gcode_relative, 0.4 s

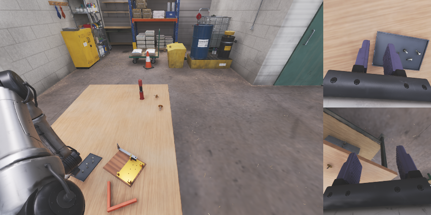R 451 -249 278, 1 0 -100, 26 -96 0, 66. L -59 577 81, -32 38 -86, 76 65 1, 29. Base. Head 61 38. Camera 202 76 734, 38 69 -61, 87 -48 0

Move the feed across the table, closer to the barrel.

T2 G91 G1 X0.0 Y-1.3 Z18.3 A0.0 B0.0 C0.0 S51.7
